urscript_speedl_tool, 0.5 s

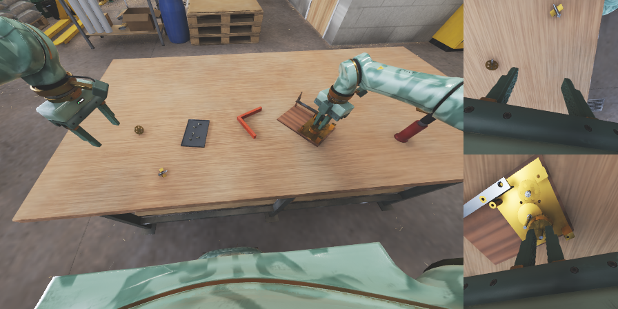R 347 450 431, 0 100 0, 45 0 -89, 16. L -353 328 286, 0 100 0, -23 0 -97, 70. Base. Camera 510, 0 84 54, 100 0 0

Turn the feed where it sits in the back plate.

speedl(in_tool([0.001, 0.001, -0.095, 0.00, 0.00, 0.00]), a=5) # right
rq_move(218) # right
speedl(in_tool([0.000, 0.000, 0.000, 0.00, 0.00, 0.00]), a=5) # left
rq_move(93) # left
set_base([0.000, 0.000, 0.000])
